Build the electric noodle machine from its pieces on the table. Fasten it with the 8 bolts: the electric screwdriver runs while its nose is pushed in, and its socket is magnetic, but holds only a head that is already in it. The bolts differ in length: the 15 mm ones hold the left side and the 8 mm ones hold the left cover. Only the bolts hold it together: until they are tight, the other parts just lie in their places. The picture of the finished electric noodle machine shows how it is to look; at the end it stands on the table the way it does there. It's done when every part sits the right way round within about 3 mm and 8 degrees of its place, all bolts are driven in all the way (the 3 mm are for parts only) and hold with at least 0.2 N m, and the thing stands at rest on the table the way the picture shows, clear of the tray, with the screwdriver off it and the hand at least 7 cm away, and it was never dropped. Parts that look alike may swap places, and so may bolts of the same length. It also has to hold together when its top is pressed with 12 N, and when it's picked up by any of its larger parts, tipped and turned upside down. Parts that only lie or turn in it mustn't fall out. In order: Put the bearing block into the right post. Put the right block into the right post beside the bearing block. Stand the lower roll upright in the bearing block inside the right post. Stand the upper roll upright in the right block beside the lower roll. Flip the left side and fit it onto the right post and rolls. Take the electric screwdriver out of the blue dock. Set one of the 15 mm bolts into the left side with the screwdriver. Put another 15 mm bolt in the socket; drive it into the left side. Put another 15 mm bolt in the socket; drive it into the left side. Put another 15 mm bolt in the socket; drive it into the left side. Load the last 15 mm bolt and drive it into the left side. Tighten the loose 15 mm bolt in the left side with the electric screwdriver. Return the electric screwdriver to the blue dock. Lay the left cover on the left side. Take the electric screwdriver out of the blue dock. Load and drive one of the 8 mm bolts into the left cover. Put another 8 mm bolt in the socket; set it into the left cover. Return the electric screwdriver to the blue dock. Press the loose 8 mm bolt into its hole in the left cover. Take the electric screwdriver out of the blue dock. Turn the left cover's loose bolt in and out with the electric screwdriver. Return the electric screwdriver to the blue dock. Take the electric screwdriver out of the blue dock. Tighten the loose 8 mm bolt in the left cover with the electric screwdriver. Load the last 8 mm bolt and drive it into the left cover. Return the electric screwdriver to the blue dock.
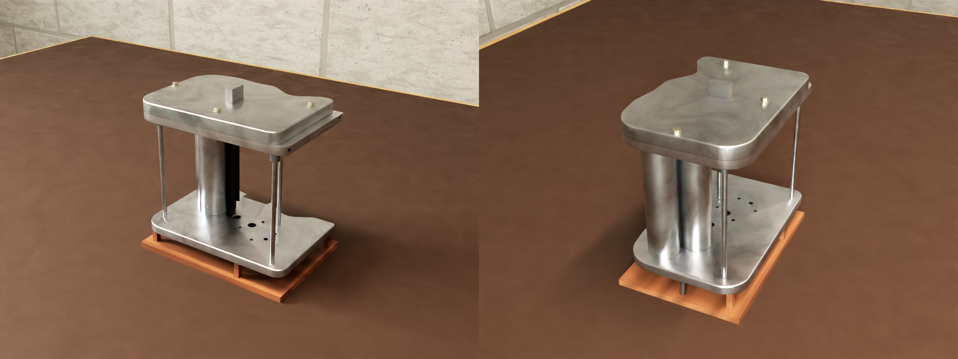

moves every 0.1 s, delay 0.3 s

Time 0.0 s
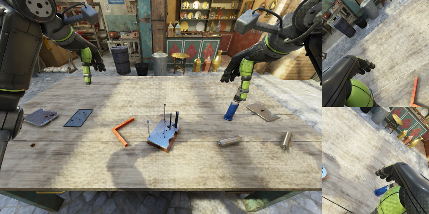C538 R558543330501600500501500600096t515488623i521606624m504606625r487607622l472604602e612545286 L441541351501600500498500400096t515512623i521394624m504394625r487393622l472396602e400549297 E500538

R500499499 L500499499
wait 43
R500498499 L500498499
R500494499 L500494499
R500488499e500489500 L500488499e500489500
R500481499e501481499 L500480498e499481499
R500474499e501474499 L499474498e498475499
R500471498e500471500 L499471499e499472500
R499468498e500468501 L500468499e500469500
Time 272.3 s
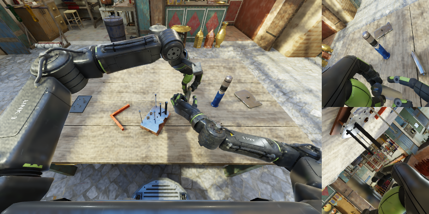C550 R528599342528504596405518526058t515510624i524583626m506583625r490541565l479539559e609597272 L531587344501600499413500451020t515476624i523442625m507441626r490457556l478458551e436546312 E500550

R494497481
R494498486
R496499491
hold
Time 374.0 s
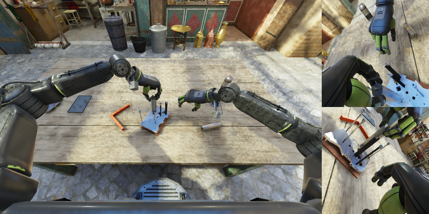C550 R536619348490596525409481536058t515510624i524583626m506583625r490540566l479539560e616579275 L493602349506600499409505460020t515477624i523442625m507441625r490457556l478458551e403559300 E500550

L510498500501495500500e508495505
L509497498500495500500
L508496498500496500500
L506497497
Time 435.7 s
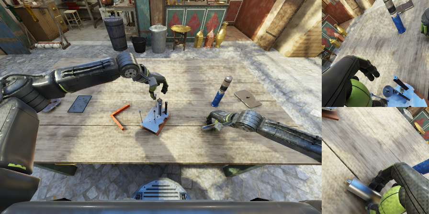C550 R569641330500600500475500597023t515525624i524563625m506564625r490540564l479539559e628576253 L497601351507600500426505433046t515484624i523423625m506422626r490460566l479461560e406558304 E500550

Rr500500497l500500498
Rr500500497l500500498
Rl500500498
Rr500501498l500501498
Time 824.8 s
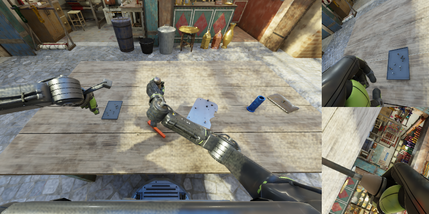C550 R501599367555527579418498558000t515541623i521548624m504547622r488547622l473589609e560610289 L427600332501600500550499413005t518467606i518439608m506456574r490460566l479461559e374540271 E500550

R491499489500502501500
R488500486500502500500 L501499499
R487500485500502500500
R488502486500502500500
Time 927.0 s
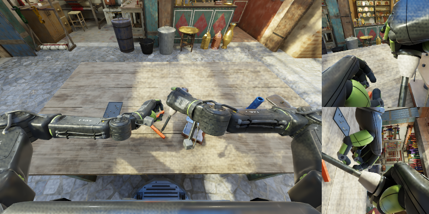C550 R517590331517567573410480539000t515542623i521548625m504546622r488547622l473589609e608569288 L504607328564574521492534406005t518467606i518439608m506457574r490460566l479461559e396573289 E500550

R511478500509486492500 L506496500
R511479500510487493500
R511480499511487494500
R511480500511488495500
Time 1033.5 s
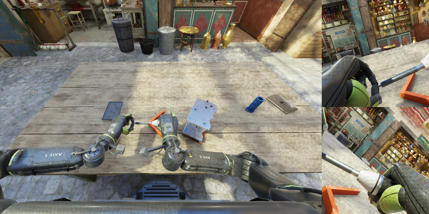C550 R503622331501577564491437577000t515542623i521548625m504545622r488547622l473589609e582615274 L465624329547572550505554416000t518460606i520450607m507455563r490457556l478458551e375576266 E500550

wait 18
Lt500500499i500498500m500501504r500501503l501502502
Lt500505500i499492501m500502507r500501504l501502506
Lt500507501i498490501m500501506r500502508
Lt500507501m500500506r500501504l500501504
Li499496500m500500502
Lm500500502r500500502l500500502
Lm499500502
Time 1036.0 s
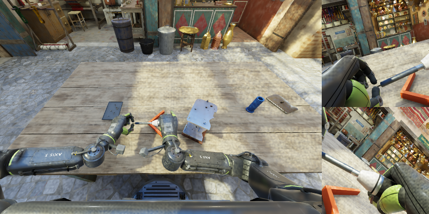C550 R503622331501577564491437577000t515542623i521548625m504545622r488547622l473589609e582615274 L465624329547572550505554416001t518465606i518441608m507456569r490459562l479460556e375576266 E500550

hold
Lm500500502r500500502l501500501
L500498499
L498496498m500500501
L495493496
L492490494
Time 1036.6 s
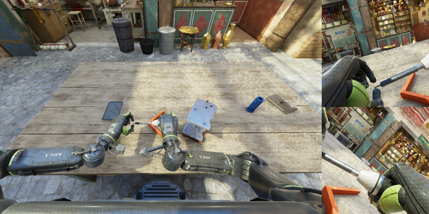C550 R503622331501577564491437577000t515542623i521548625m504545622r488547622l473589609e582615274 L465624329547572550505554416005t518468606i518439608m506457573r490459565l478460559e375576266 E500550

L488487492
L485485490
R501496499500500499500 L486486491
R502491500500499498500 L492491495
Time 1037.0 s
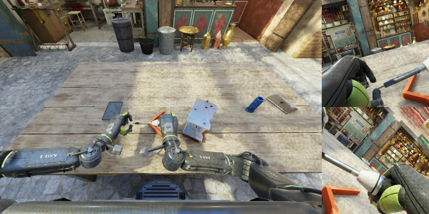C550 R503622331501577564491437577000t515542623i521548625m504545622r488547622l473589609e582615274 L463622327547572550505554416005t518468606i518439608m506457574r490459566l479460559e373574263 E500550

R505484502501497497500
R509475505502495495500e511485510
R512466507503494492500 L504499500499500500500
R514458509504493491500 L508498500498501500500
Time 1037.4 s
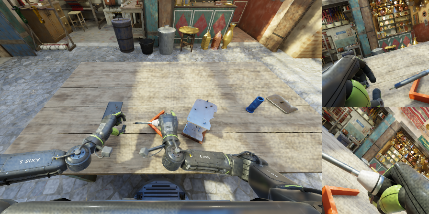C550 R504621331502577564489437577000t515542623i521548625m504545622r488547622l473589609e582615275 L457617325547572550505555416005t518468606i518439608m506457574r490459566l479460559e370568257 E500550

R515455509505492489500e519473521 L515497503497503500500
R515452509505491489500 L527495507496505500500
R515454508505491489500 L537495510493507500500
R515454508505491489500e521464516 L546495510491508499500e520507542
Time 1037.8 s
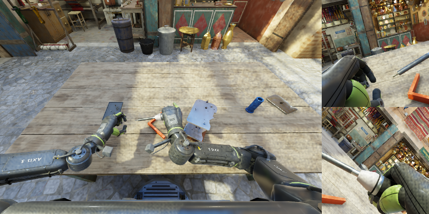C550 R510606334504573568473435571000t515542623i521548625m504545622r488547622l473589609e591605282 L460617324548573549505553415005t518468606i518439608m506457574r490459566l479460559e372568257 E500550

R514453509505491489500 L550493510491509499500
R515453509505491489500 L551491509491509500500
R515453508505491490500 L550490509491509500500e531495546
R515451507505491490500 L549490508490509500500
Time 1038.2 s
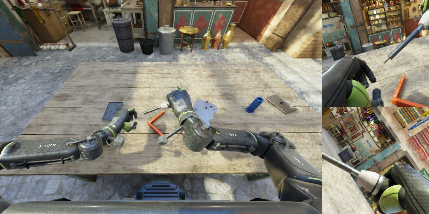C550 R515588338506567574455436562000t515542623i521548625m504545622r488547622l473589609e597594288 L474616327552577537498545411005t518468606i518439608m506457574r490459566l479460559e377571269 E500550

R515452508505491489500e524456498 L547490509490509500500
R515455509505491489500 L547489512490510501500
R515460510505491489500 L545489514491509501500e538477534
R515470510505491488500 L540491511492508500500
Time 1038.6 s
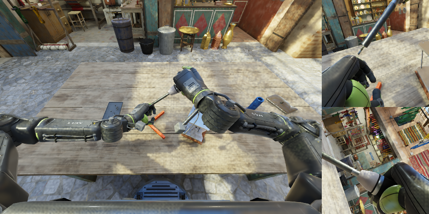C550 R521568342507560580437440550000t515542623i521548625m504545622r488547622l473589609e607577290 L496612331556580519486532406005t518468606i518439608m506457574r490459566l479460559e390570288 E500550

R515482510505490487500 L532494507494506500500
R515494511505489487500 L522496504496504501500
R516501512506489487500 L513496502498503500500
R516508511506489487500 L505497501499501500500
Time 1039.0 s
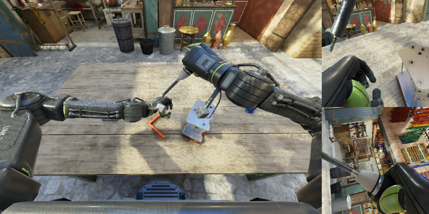C550 R526553343506552585422449536000t515542623i521548625m504545622r488547622l473589609e615562282 L514610332557582500472519406005t518468606i518439608m506457574r490459566l479460559e405563299 E500550

R516512511506489486500
R516512511506489486500
R516511512506489486500
R516510512506489486500
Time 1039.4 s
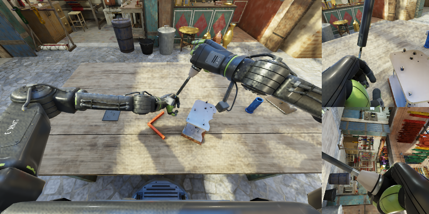C550 R533553348501543590409464519000t515542623i521548625m504545622r488547622l473589609e622558272 L521609333556582493468514406005t518468606i518439608m506457574r490459566l479460559e411560303 E500550

R516510512506489486500
R516509511506489487500
R515509510505490488500
R511510507504492490500
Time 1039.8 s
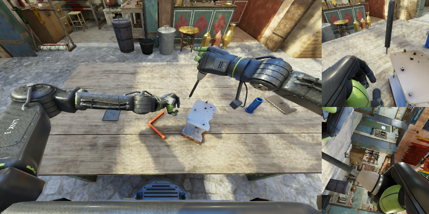C550 R540559354495535593401483501000t515542623i521548625m504545622r488547622l473589609e626554265 L521609333556582494468514406005t518468606i518439608m506457574r490459566l479460559e411560303 E500550

R507512504503494492500
R504512502502496495500
R502510501501498497500
R500507500 L499499498
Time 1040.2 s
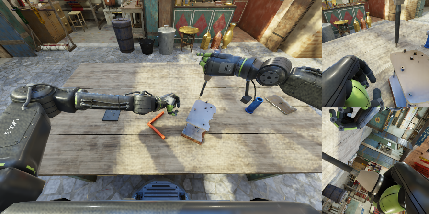C550 R547564359487529595401500487000t515542623i521548625m504545622r488547622l473589609e627551262 L521609333556582494468514406005t518468606i518439608m506457574r490459566l479460559e411560303 E500550

R499503499
R499501498
R499499498
hold
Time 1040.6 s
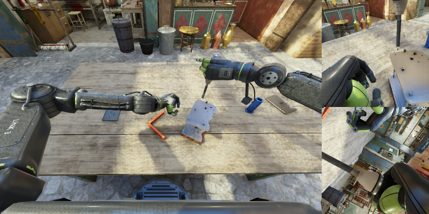C550 R549569360485527595402505483000t515542623i521548625m504545622r488547622l473589609e627553262 L521609333556582494468514406005t518468606i518439608m506457574r490459566l479460559e411560303 E500550

hold
hold
hold
hold
hold
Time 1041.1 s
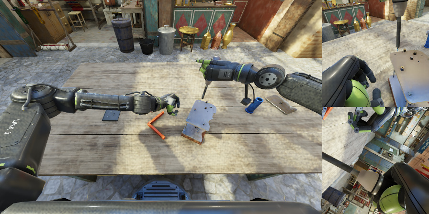C550 R549569360485527595402505483000t515542623i521548625m504545622r488547622l473589609e628553262 L521609333556582494468514406005t518468606i518439608m506457574r490459566l479460559e411560303 E500550

hold
hold
hold
hold
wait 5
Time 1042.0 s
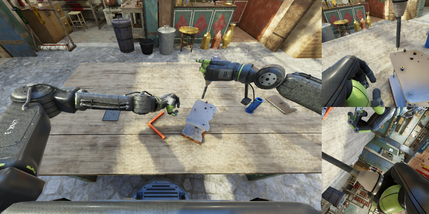C550 R549569360485527595402505483000t515542623i521548625m504545622r488547622l473589609e628553262 L521609333556582494468514406005t518468606i518439608m506457574r490459566l479460559e411560303 E500550

hold
hold
hold
hold
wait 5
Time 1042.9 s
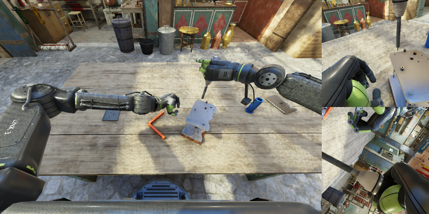C550 R549569360485527595402505483000t515542623i521548625m504545622r488547622l473589609e628553262 L521609333556582494468514406005t518468606i518439608m506457574r490459566l479460559e411560303 E500550

hold
hold
hold
hold
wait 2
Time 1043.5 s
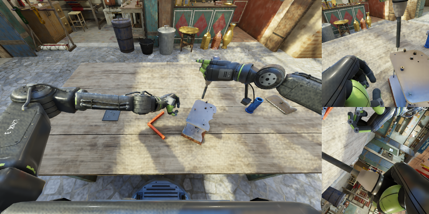C550 R549569360485527595402505483000t515542623i521548625m504545622r488547622l473589609e628553262 L521609333556582494468514406005t518468606i518439608m506457574r490459566l479460559e411560303 E500550

hold
hold
hold
hold
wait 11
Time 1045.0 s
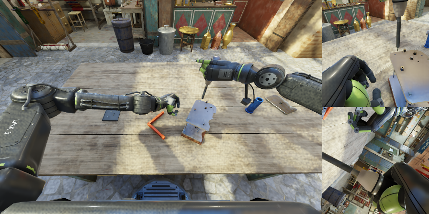C550 R549569360485527595402505483000t515542623i521548625m504545622r488547622l473589609e628553262 L521609333556582494468514406005t518468606i518439608m506457574r490459566l479460559e411560303 E500550

hold
hold
hold
hold
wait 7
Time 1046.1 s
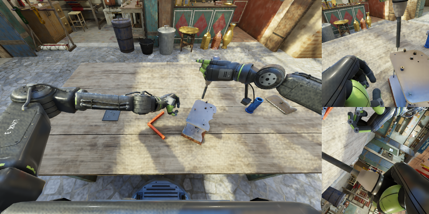C550 R549569360485527595402505483000t515542623i521548625m504545622r488547622l473589609e628553262 L521609333556582494468514406005t518468606i518439608m506457574r490459566l479460559e411560303 E500550

hold
hold
hold
hold
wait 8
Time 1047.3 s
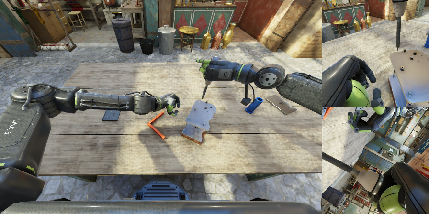C550 R549569360485527595402505483000t515542623i521548625m504545622r488547622l473589609e628553262 L521609333556582494468514406005t518468606i518439608m506457574r490459566l479460559e411560303 E500550

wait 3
R497499499
R494502499
R492503499
R494501499
hold
hold
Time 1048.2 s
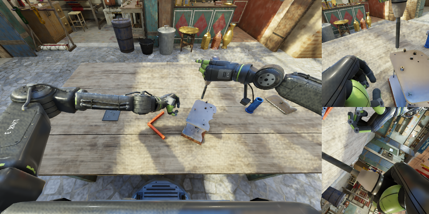C550 R548570360485527595402505483000t515542623i521548625m504545622r488547622l473589609e627553263 L521609333556582494468514406005t518468606i518439608m506457574r490459566l479460559e411560303 E500550

hold
hold
hold
hold
hold
